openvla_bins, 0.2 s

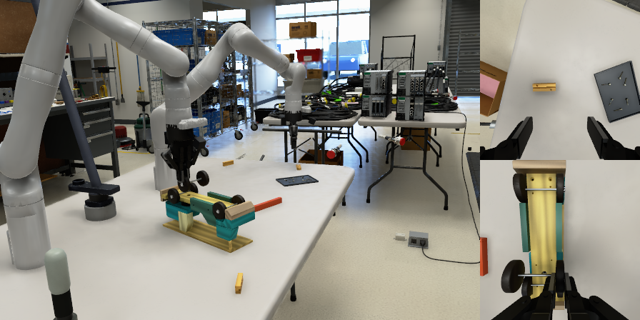R -164 38 1235, 4 97 24, -69 20 -69, 11. L 233 -72 1875, 3 97 24, -7 24 -97, 76. Camera 509, -4 -97 -24

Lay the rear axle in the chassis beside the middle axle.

128 133 130 128 128 128 0 142 141 152 127 125 126 227
